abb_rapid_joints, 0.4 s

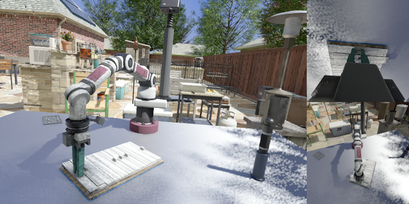R joints 18 67 51 -20 74 3, 523 -171 36, 0 0 -100, -66 -75 0, 17. Camera 1064 57 396, -98 -1 -21, -3 100 7
MoveAbsJ [18.3,66.8,50.5,-20.1,73.8,2.8], vmax, fine, tool0;
g_MoveTo 16.7;

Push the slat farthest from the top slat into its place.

MoveAbsJ [18.3,67.4,50.3,-19.9,73.2,3.0], vmax, fine, tool0;
g_MoveTo 0.0;
